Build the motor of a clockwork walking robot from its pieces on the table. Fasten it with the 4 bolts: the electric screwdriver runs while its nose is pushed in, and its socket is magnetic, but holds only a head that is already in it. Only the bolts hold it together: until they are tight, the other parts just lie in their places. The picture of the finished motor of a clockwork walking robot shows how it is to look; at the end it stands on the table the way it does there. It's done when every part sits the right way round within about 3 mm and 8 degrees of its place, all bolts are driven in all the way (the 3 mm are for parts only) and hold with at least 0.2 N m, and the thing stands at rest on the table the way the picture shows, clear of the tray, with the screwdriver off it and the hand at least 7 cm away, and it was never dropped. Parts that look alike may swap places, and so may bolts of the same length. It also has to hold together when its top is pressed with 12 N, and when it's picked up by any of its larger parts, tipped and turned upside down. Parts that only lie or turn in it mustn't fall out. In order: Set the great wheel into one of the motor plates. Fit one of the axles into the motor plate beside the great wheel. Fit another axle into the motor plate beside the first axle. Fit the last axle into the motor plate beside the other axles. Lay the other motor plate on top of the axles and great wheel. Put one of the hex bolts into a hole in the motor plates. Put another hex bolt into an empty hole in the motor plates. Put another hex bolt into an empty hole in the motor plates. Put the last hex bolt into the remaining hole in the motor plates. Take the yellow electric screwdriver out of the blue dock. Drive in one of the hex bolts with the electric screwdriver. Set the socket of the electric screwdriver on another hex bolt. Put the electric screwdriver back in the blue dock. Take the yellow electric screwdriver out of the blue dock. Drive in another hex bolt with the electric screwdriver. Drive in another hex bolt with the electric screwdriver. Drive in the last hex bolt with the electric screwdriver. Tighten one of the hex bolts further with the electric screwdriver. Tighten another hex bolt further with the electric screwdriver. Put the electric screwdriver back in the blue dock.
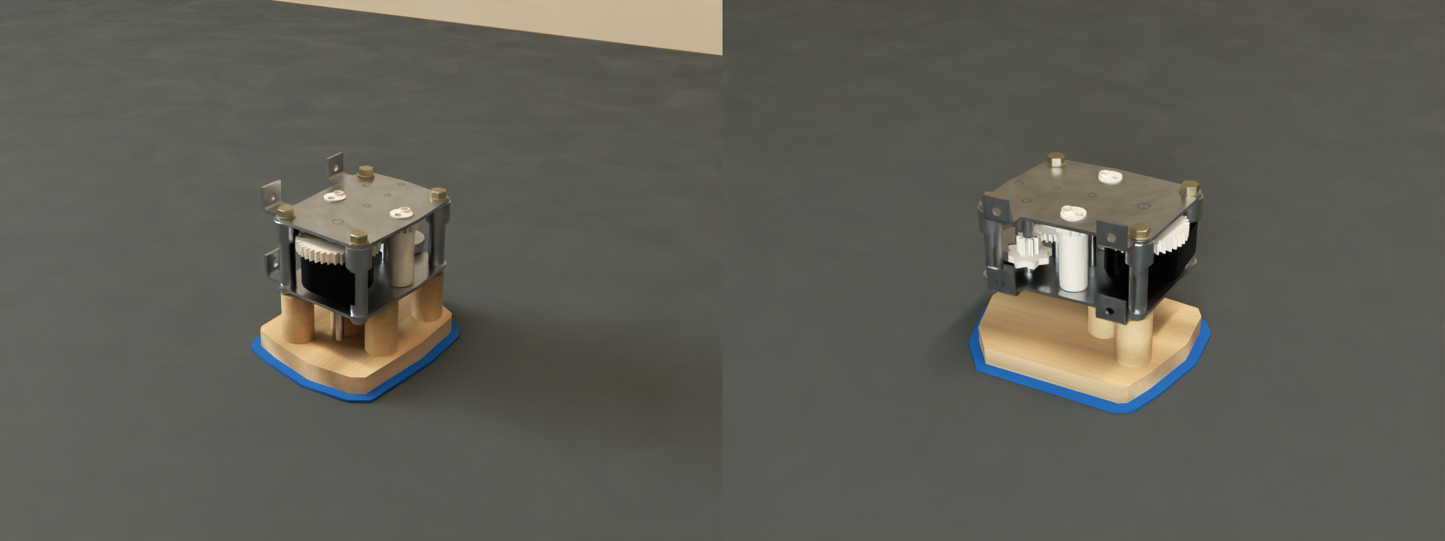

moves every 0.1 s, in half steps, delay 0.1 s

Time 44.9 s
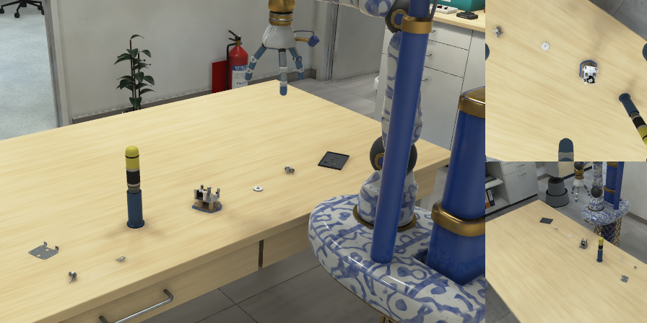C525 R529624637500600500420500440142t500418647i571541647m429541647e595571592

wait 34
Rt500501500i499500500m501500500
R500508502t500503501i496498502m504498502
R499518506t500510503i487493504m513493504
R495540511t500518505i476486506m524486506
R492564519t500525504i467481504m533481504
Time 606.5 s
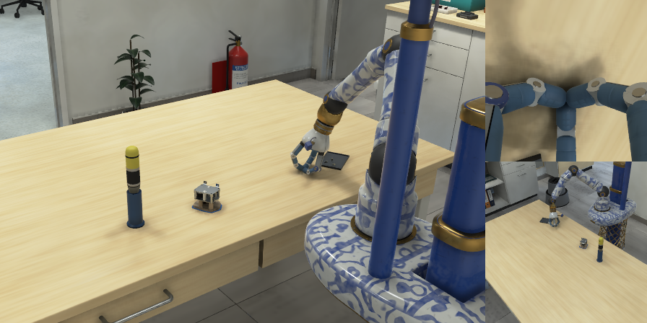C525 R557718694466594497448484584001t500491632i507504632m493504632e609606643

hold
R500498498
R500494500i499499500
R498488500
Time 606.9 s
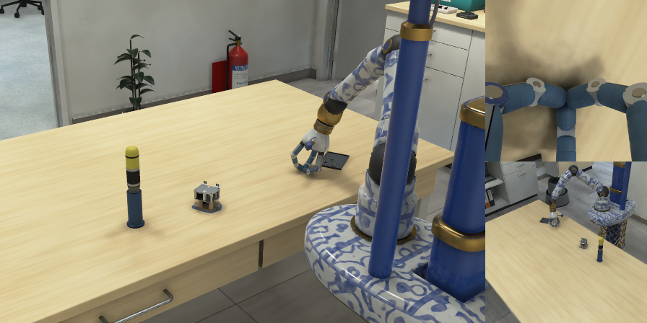C525 R557718693466594497448484584001t500491632i507504632m493504632e609605643

R500486500i498499499
R500488500m502499499
R500500500
Rt500501499
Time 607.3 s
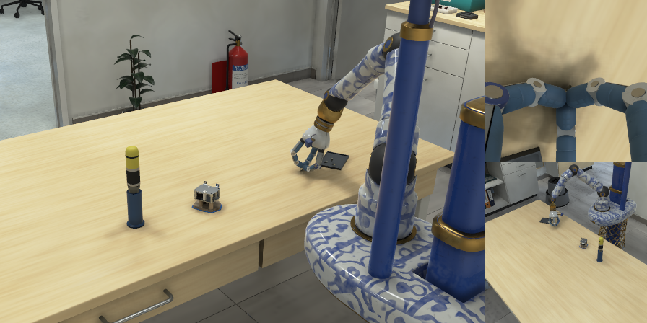C525 R557716694466594497448484584000t500492632i507504632m493504632e609604641

hold
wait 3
R500498500
R500494500
R500492500
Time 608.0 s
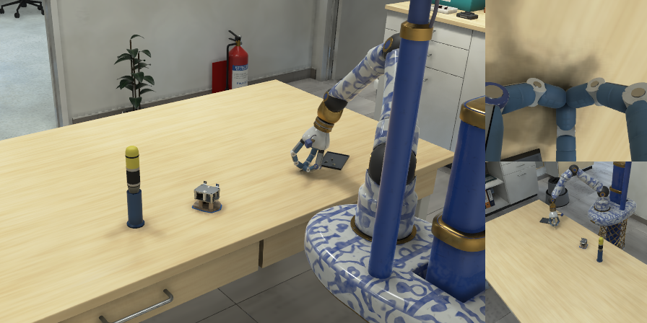C525 R557716693466594497448484584000t500492632i507504632m493504632e609604642

hold
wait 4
Rt500500499i499499499m501500499
Rt500497500i502501500m498501500
Rt500495501i504503501m495503501
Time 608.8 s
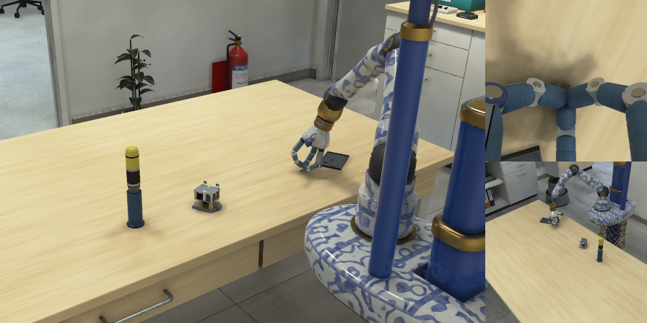C525 R557715693466594497448484584001t500491632i507504632m493504632e609604641

Rt500495501i505503501
hold
hold
hold
hold
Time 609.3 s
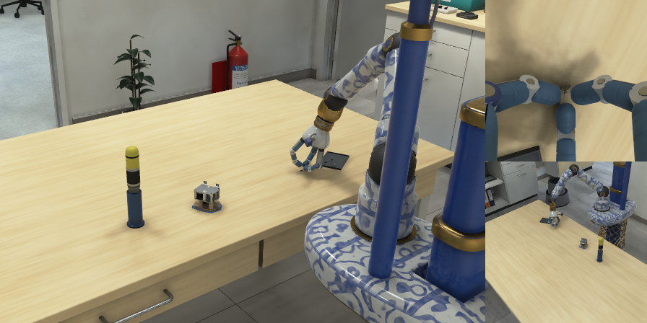C525 R557715693466594497448484584012t500486632i512507633m488507633e609604641

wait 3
R500496500
R500488500
R500482498
R500478498
R500482500
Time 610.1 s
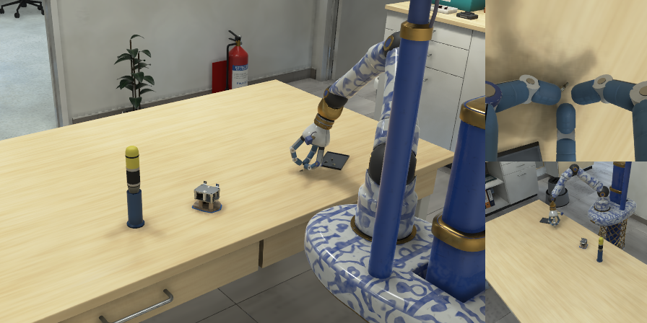C525 R557713693466594497448484584012t500486632i512507633m488507633e609603640

R500490502
hold
hold
hold
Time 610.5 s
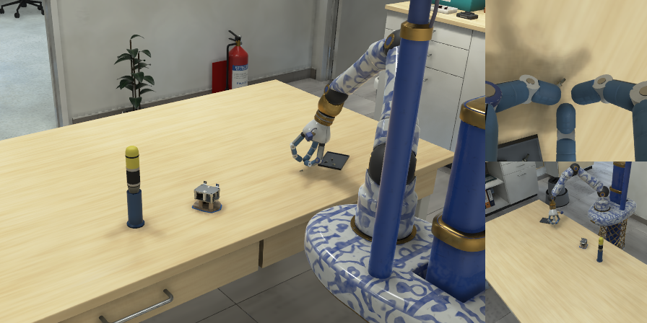C525 R557711694466594497448484584012t500486632i512507633m488507633e609601639

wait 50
R500508500500502500500
R498518500500506500500
R496526499500508500500
R496528499502508500500
R498524500
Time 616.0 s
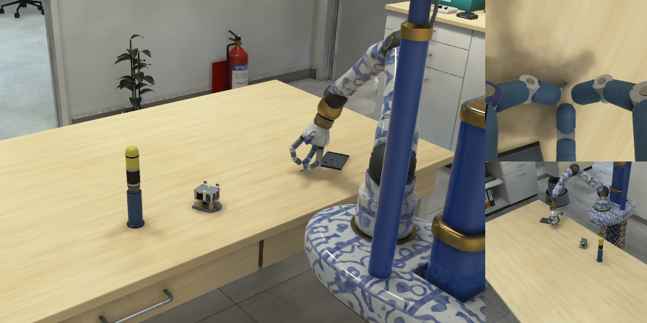C525 R556714693466594498451484586012t500486632i512507633m488507633e608603641

R500516500500502500500
hold
hold
hold
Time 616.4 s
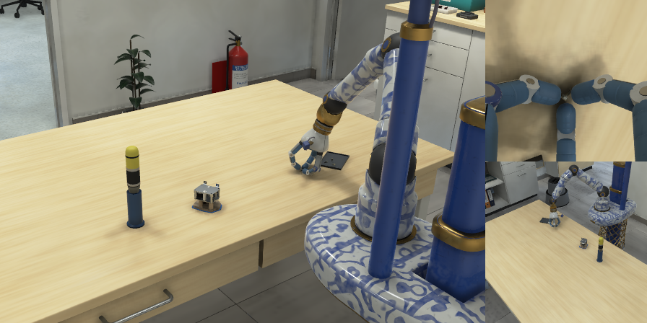C525 R556718693466594500453484587012t500486632i512507633m488507633e608604642

R500500500
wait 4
Rt500501500i499499500m501500500
R500502500t500505500i495497500m504498500
R500504500
Rt500505500i495497499m504497500
Rt500504500i495497499m504497500
Rt500504501i499500500m500500501
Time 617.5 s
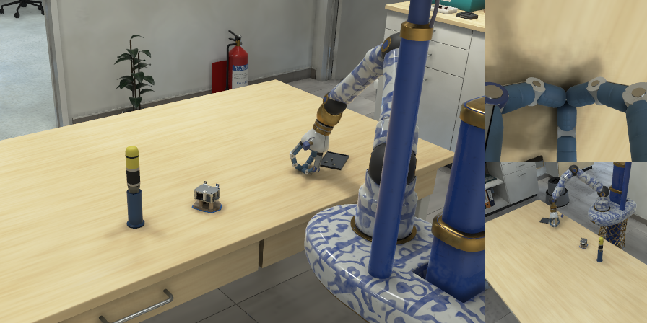C525 R556718694466594500453483587002t500491632i508504633m492505632e608605642

Rt500501499i498499498m502498498
R498504500t500501498i497499498
hold
Ri498499499
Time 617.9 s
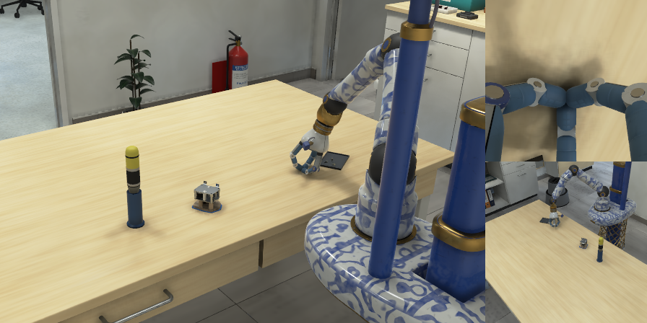C525 R556718694466594500453483587001t500491632i507504632m492505632e608604642

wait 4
Ri499499500
hold
R498498500
R498492500
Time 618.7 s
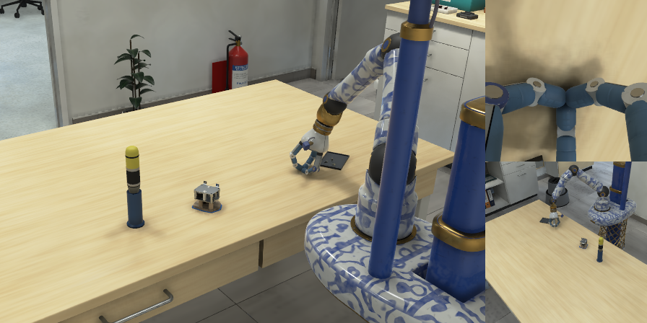C525 R556718694466594500453483587001t500491632i507504632m492504632e608605642

R500488500m503499498
R502488498t500502499i498499499
R500490500
R500492500
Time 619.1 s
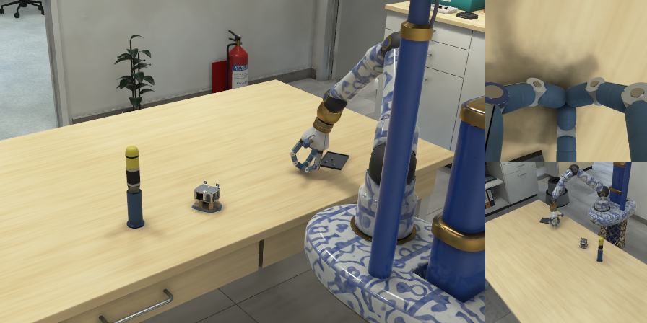C525 R556716693466594499453484587001t500491632i507504633m493505632e608603641

R500496500
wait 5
Rm502499499
hold
Rt500502498i497498498m503498498
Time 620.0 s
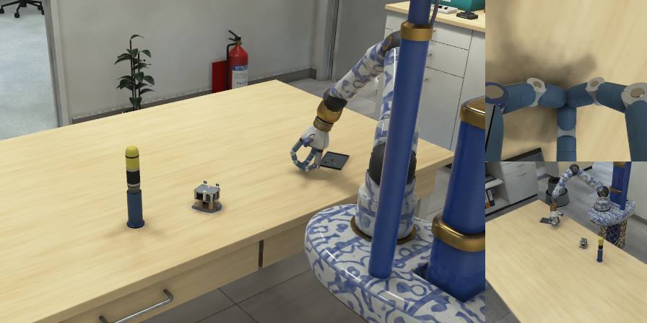C525 R556715693466594499453484587001t500492632i507504633m493505632e608603641

R500492500t500505496i493496495m506496495
R500480500t500508494i489494492m510494492
R500458500t500509493i488493490m512493491
R500436498
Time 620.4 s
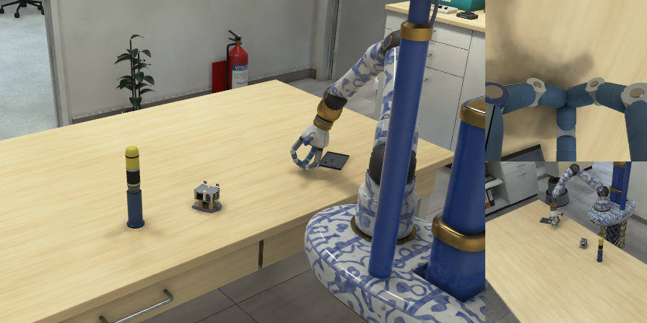C525 R556713693466594500453483587001t500492632i507504633m493504632e608602640

R490422490500502498500
R476420478499504496500
R453444461498504491500
R435476443497508487500
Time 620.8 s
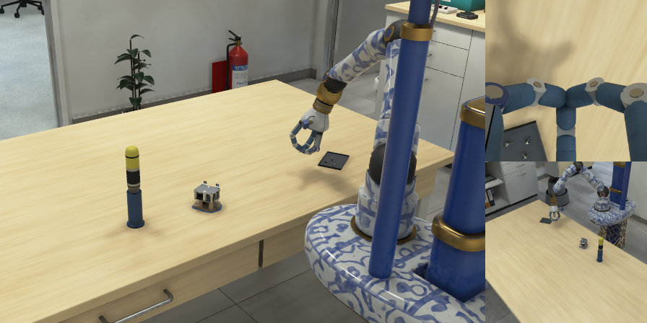C525 R554698691467595500454484588000t500492632i507504633m493504632e605593632

R424494434497510485500
R423498432498510483500
R423498432498510483500
R425498432497510485500
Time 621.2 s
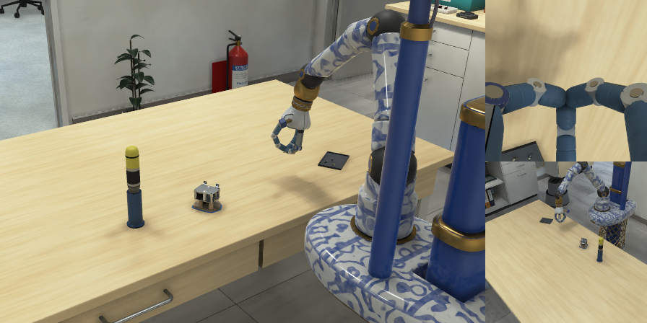C525 R539695678478598501459490591000t500492632i507504633m493504632e591586624

R425498432499510485500e444494477
R423498430500512484500m511494491
R423498430500512484500t500509493
R421498429500510484500
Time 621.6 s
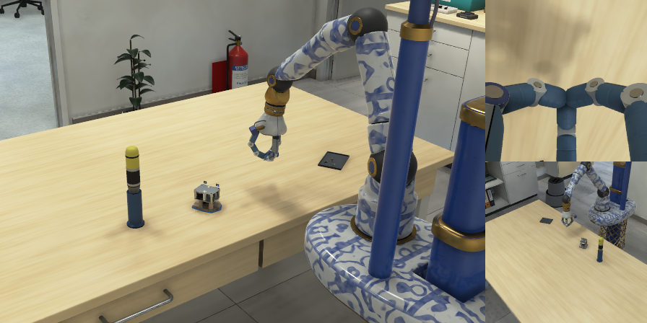C525 R523695663490599501466495594000t500492632i507504633m494504632e578584619

R423500430500510484500
R425502432499510485500
R423500432501512486500
R425500430501512486500
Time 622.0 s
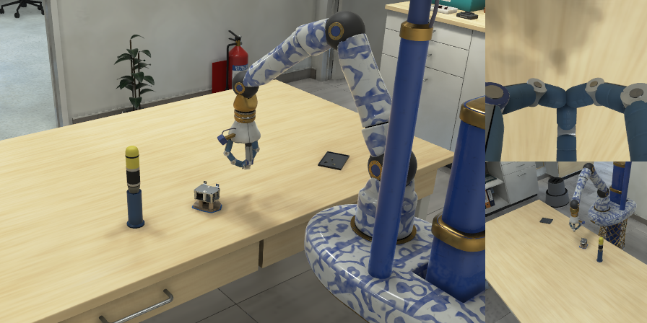C525 R507695648502600501473499596000t500492632i507504633m494504632e564587614

R434508438501510486500
R447518451502506490500i489492490
R468524470501504494500
R488524487
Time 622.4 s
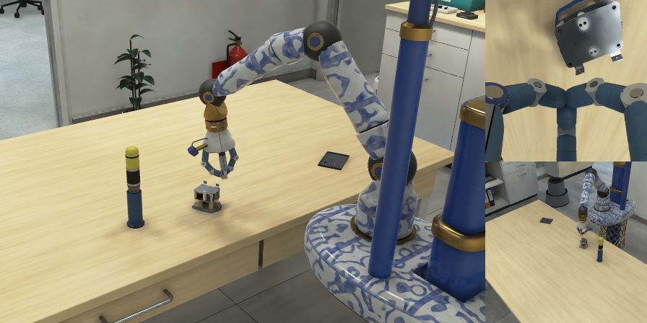C525 R493697635512599502480500598000t500492632i507504633m494504632e551592611

R500516500
hold
R500500500
hold
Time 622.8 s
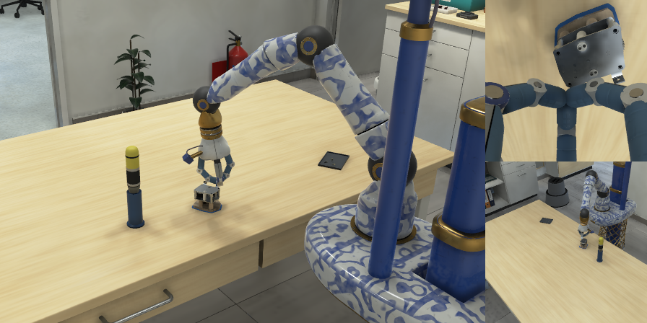C525 R491700634514599502481500598000t500492632i507504633m494504632e548594611

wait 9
Rm510494492
hold
hold
hold
hold
hold
hold
hold
hold
Ri489491490
hold
hold
hold
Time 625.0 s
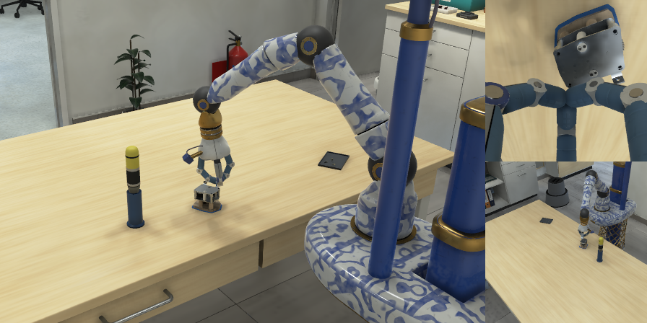C525 R491700634513599502481500598000t500492632i507504633m494504632e548594611

hold
R500500500
R500504500502500502500
R502508502501500504500
R503510503501500504500
R502510502501500504500
hold
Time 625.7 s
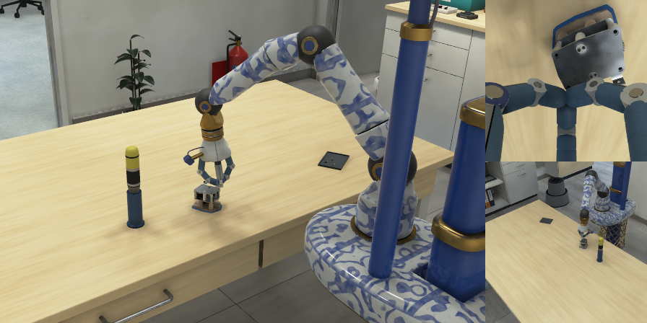C525 R491702634511599503481499598000t500492632i507504633m494504632e549594611

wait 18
R502500500
hold
hold
Rm509494493
hold
hold
Ri489491489
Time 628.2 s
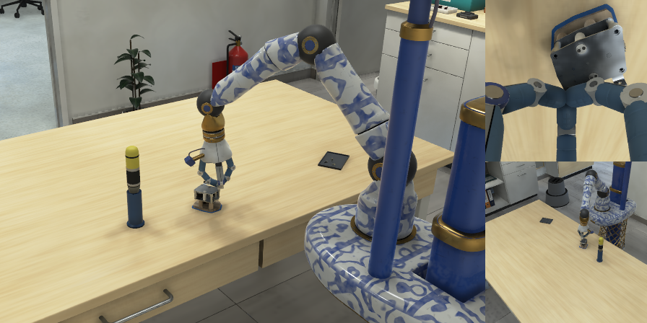C525 R491702634510599503481499598000t500492632i507503633m494504632e549594611

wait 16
R500502500
R500504500
R500506500i489490489e502504509
hold
hold
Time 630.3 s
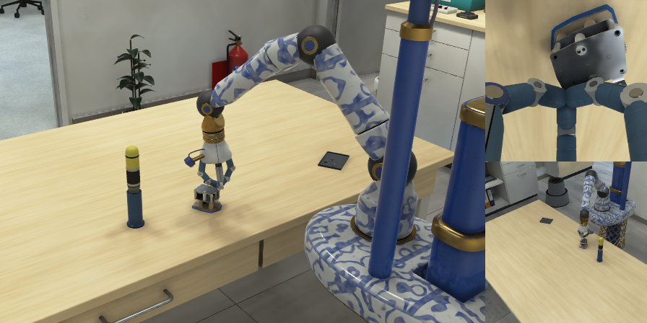C525 R491703634510599503481499598000t500492632i507503633m494504632e549594612

Ri489491489
hold
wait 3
Rm509493493
hold
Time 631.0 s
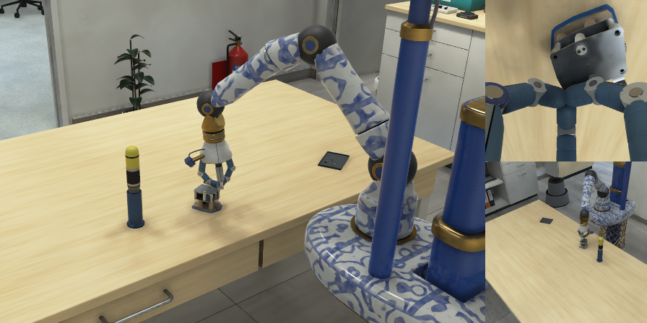C525 R491703634510599503481499598000t500492632i507503633m494504632e549594612

hold
Rt500510493
Ri488492489
hold
hold
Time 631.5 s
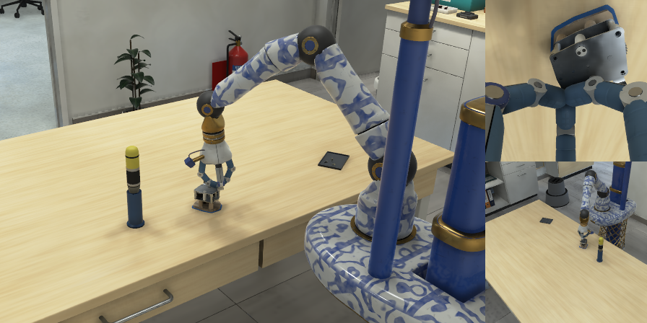C525 R491703634510599503481499598000t500492632i507502633m494503632e549594613

Ri488492489
hold
hold
Ri487493489
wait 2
Rm510494492
hold
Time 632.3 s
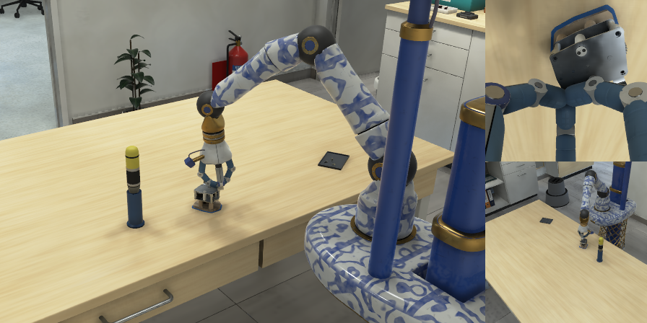C525 R491703634510599503481499598000t500493632i507502633m493503632e549594613

R500500498
hold
hold
hold
Ri487493488
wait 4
Rm511495492
hold
hold
hold
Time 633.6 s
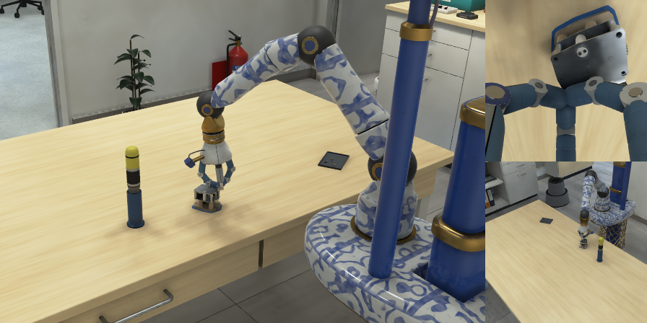C525 R491703634510599503481499598000t500493632i507503633m493504632e549594612

hold
Ri486494488
hold
Rt500509493
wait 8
Rt500507494i487495489m510496493
R502502500t500506496i489496492m507497496
R502504500t500504497i491497493m506498497
Rt500503497i492498494m504499498
R502502500t500502498i493499495
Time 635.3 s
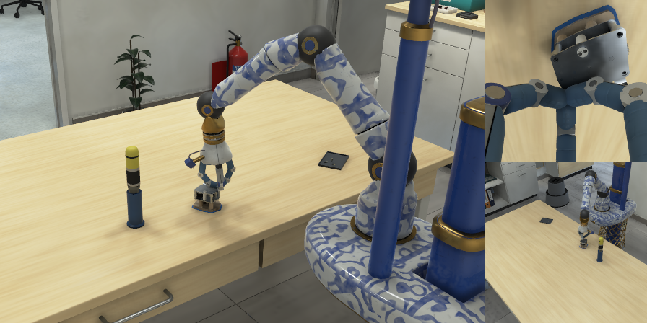C525 R492704634510599503481499598000t500493632i507503633m493504633e549594613

Ri494499495m503500498
R500502500t500501499i494499496m503500499
Ri495499496m502500499
hold
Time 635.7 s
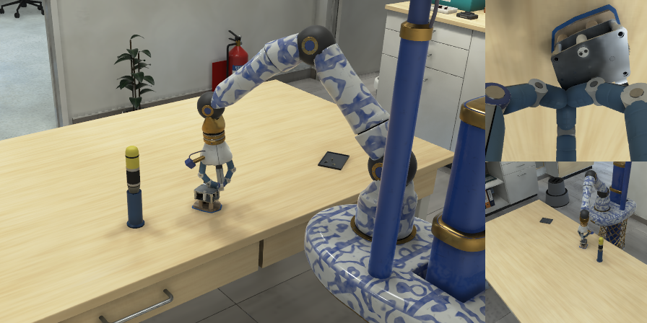C525 R492704634510599503481499598000t500493632i507504633m493504632e549595613

Ri496499497
hold
hold
hold
hold
hold
hold
Rt501500500
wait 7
Rt500502499i494497495m505499497
R500498500m505499498
Rt500501500i497499498m502499499
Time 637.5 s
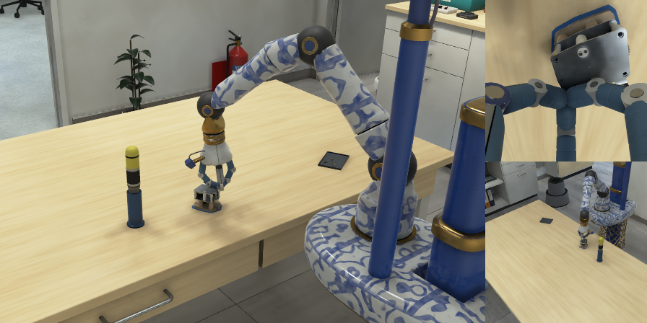C525 R492704634510599503481499598000t500493632i507504633m493504632e549595613

Rt500499500i500500499m499500500
Ri501501500
Rt500498500i502501500m498501500
Rt500498500m498501500
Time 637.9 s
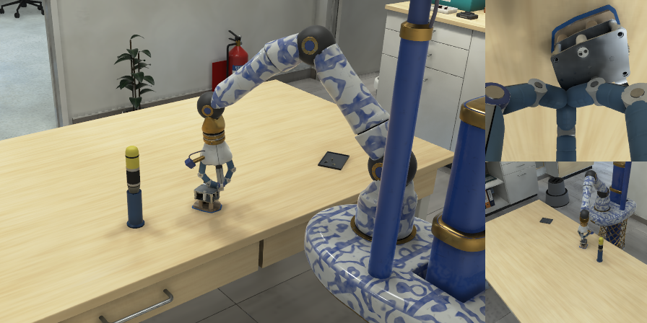C525 R492704634510599503481499598000t500492632i507504633m493504632e549595613

Rt500499500m499500500
Rt500495501i504502500m496502501
hold
Rm497502500
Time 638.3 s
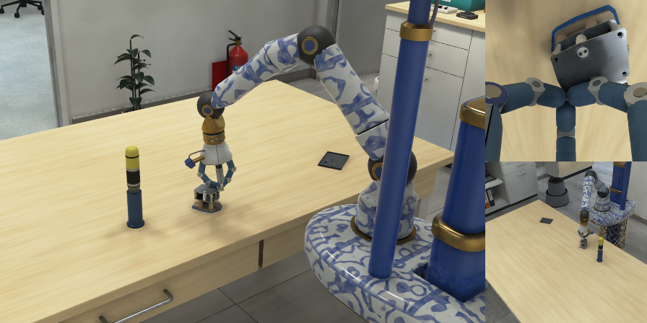C525 R492704634510599503481499598005t500490632i509505633m491505632e549594613

Rt500499500i501500500m500501500
Rt500496500i504502500m497502500
R502498500
Ri503502500
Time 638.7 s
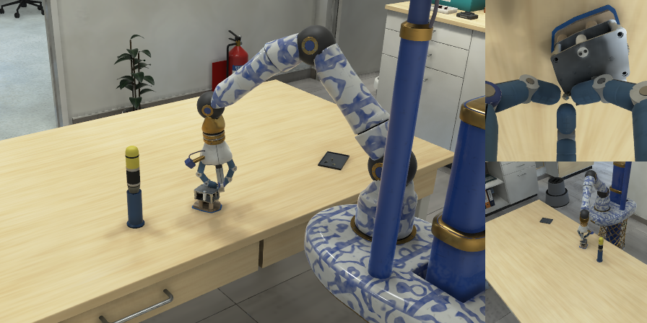C525 R492704634510599503481499598014t500485633i513507633m487508633e549594613

R500498500m498501500
hold
R500498500
R500494500
R500490500
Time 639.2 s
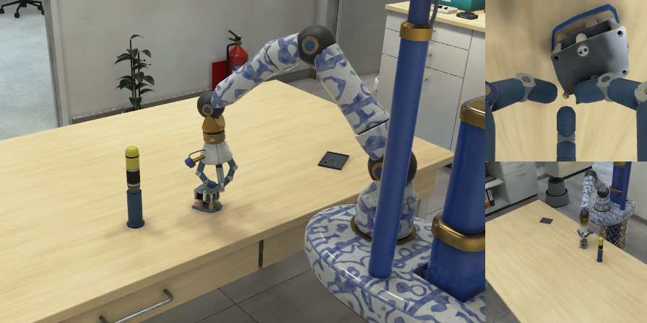C525 R492703634510599503481499598019t500483633i515509633m485509633e549594612

R500480500t500497500i502501500m498501500
R500470500
R500468498t500498500
R502476498
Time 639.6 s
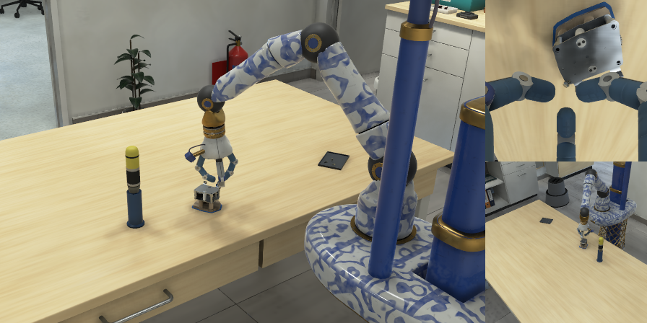C525 R492698634510599503481499598023t500480633i517509633m483510633e551593611

R500486500
hold
hold
hold
hold
